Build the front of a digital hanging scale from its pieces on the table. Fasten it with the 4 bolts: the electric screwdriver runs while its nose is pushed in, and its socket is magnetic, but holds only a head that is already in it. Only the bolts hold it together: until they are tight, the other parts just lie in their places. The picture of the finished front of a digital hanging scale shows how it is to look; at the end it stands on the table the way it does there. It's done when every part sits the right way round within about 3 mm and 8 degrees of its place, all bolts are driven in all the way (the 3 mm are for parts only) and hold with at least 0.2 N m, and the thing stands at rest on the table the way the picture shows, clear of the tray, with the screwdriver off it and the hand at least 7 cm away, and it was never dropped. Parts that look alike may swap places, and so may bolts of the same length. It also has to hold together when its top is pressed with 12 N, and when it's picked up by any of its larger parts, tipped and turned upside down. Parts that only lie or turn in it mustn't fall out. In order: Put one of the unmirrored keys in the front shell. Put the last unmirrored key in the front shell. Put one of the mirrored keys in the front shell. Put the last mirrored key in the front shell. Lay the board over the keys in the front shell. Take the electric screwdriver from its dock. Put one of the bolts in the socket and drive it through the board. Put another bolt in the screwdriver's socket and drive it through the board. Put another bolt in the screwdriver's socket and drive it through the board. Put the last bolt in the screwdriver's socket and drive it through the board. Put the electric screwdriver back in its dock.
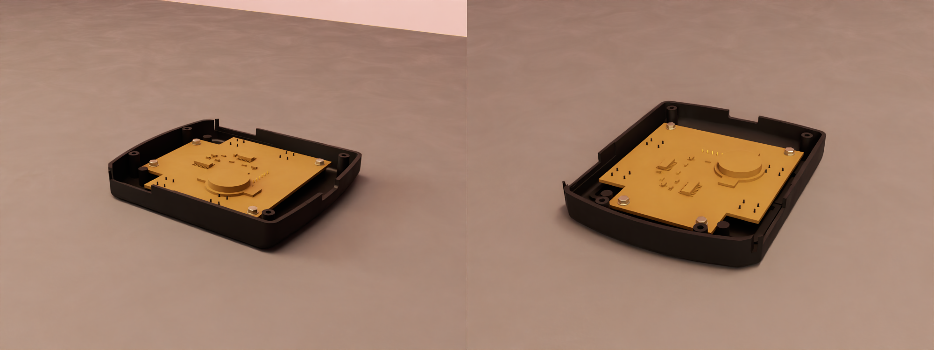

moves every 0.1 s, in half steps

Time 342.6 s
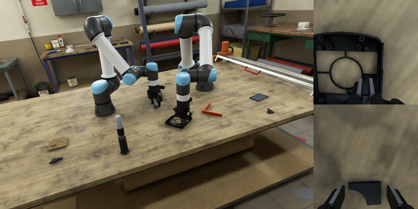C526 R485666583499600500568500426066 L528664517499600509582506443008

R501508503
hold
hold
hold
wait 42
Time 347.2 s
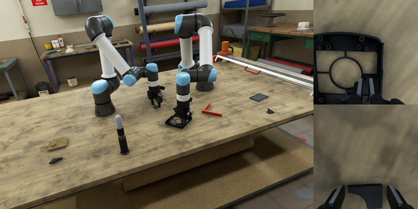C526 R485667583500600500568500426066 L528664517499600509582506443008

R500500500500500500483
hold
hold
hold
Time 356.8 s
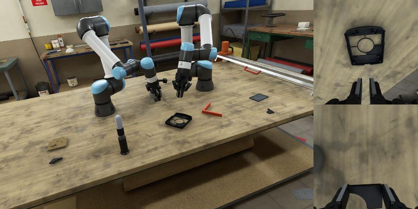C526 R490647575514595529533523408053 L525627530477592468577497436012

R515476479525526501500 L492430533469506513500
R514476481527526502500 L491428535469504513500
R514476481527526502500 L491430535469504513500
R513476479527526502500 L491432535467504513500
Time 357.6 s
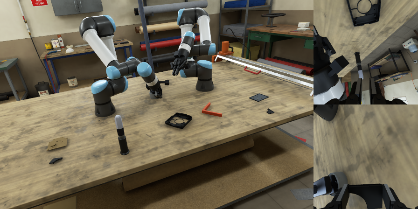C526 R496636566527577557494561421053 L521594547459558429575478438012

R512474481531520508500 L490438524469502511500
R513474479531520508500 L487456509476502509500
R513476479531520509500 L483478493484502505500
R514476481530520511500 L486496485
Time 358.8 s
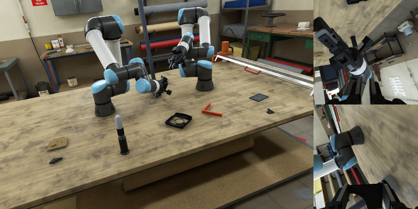C526 R505619552541535584453587486053 L518587547455543422576472441012

R511474478535508515500
R511476478535508515500
R510476480535506515500
R512476481535504515500
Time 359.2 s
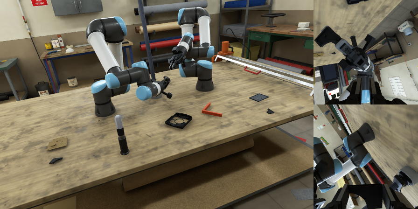C526 R507613548543519589443582510053 L518587547455543422576472441012

R512474481535504515500
R511474478535502515500
R511474478535500515500
R511474478535500515500
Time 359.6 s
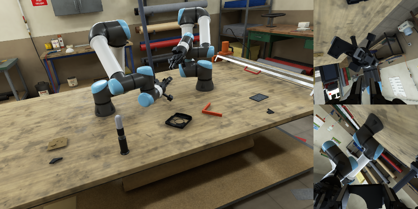C526 R509608544543504590435571528053 L518587547455543422576472441012

R511474478535500515500
R511474476535498515500
R511474478537496516500
R513476479537494516500
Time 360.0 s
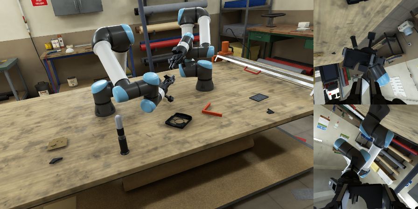C526 R512601538543485589426550545053 L518587547455543422576472441012

R512478481533494514500
R509480484530494511500
R506484487525494508500
R505492491517496505500
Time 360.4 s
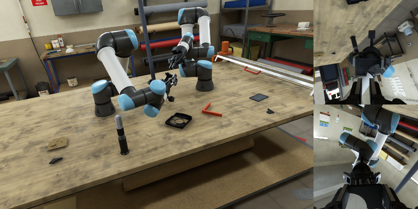C526 R514597535541472587421536549053 L518587547455543422576472441012

R503496497510498503500
R500498500
hold
hold
R500500500
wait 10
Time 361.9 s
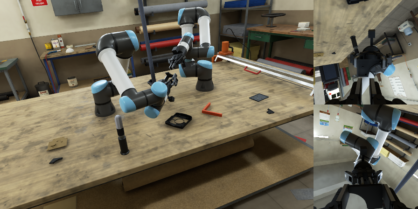C526 R515597534541469586420533550053 L518587547455543422576472441012

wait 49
L497502497
L495506490
L491510482
L485514474500502500500
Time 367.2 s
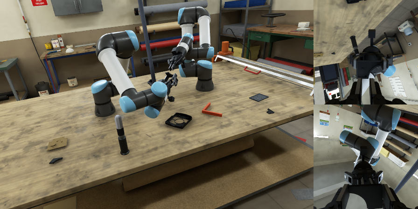C526 R515597534541469586420533550053 L517588545455543422576472441012

L484514472
L488512477
L493508483
L495506488
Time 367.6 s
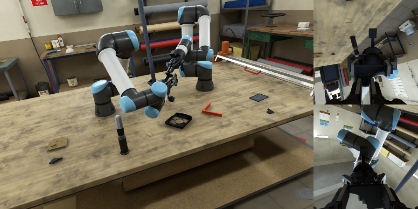C526 R515597534541469586420533550053 L514591539455543422576472441012

L495504494
hold
hold
hold
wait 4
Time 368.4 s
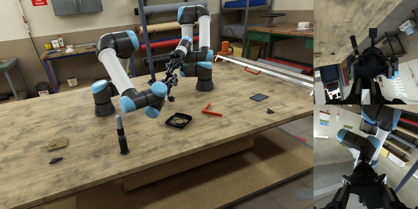C526 R515597534541469586420533550053 L513591539454543422576472441012

hold
L500500500500500500488
hold
hold
hold
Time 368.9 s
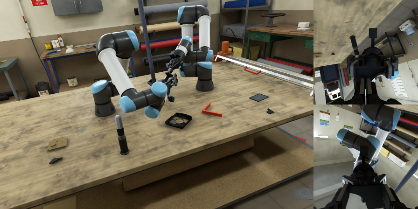C526 R515597534541469586420533550053 L513591539454543422575472441002

hold
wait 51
R500500500500500500515
R500500500500500500513
hold
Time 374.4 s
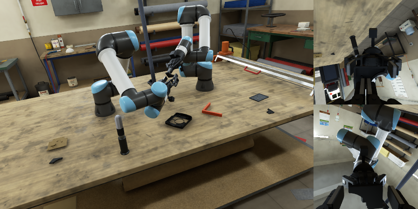C526 R515597534541469586420533550069 L513591539454543422576472441001

hold
hold
hold
hold
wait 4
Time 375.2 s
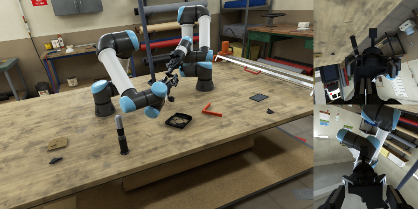C526 R515597534541469586420533550066 L513591539454543422576472441002

hold
hold
hold
hold
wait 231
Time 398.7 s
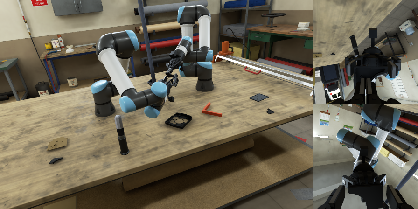C526 R515597534541469586420533550066 L513591539454543422576472441002

R499500496 L503498503
R495504488 L507494511
R488508477 L512492521
R478510464 L518492531503500499500
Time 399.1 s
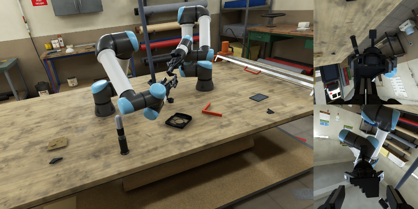C526 R513598532541469586420533550066 L515590541454543422576472441002

R465506456497500503500 L518504529509498497500
R448494457487500507500 L512534510521496492500
R433480460481500509500 L504560493529496486500
R420474461476500509500 L502576486532494483500
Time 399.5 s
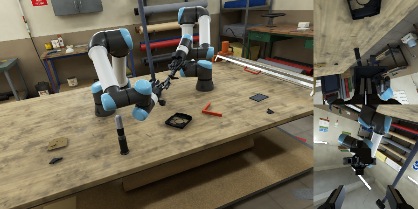C526 R500596521543479588419533547066 L517599543459558429575477438002

R414472461474500511500 L500582485534492483500
R413472463473498513500 L501582484536492484500
R413470463473498513500 L501580484534492483500
R411470462473498513500 L498580485534492483500
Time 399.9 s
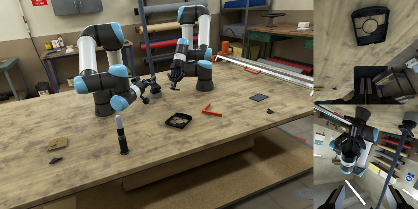C526 R481590513544500590416535541066 L517617540472579445576484437002

R412470460474498511500 L498576485534492485500
R409468457474498511500 L501576484532492485500
R409468457474498511500 L503576484533492483500
R409472457473498513500 L503578484533492481500
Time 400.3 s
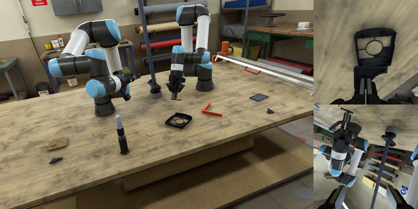C526 R462584504543522588413535534066 L518633536485593466578490439002

R409478457473498513500 L501578484533492483500
R406484458473498513500 L500578481533492483500
R406492458473498513500 L497574482528492484500
R406502458471498512500 L497568489521494488500
